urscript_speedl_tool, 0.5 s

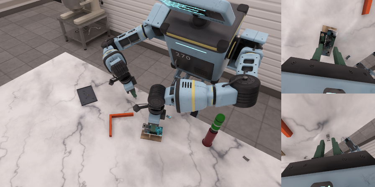R -32 749 739, 33 94 9, -25 0 97, 24. L 70 717 492, -1 100 0, 19 0 98, 35. Base. Camera 798, 1 71 70, 100 -1 0

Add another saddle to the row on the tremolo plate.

speedl(in_tool([0.000, 0.000, 0.000, 0.00, 0.00, 0.00]), a=5) # right
rq_move(200) # right
speedl(in_tool([-0.007, 0.006, -0.014, 0.00, 0.00, -0.05]), a=5) # left
rq_move(163) # left
set_base([0.000, 0.000, 0.000])
